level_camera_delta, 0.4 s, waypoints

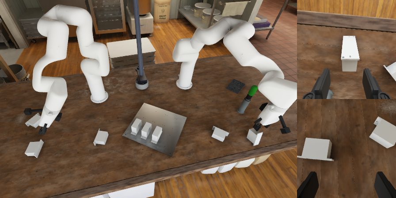R -572 756 542, -58 81 -9, -15 0 99, 89. L 608 734 526, 1 100 0, -95 1 -30, 55. Camera 1624, 0 71 70, 100 0 0

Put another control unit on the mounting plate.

R444503543502541532501 L500500500
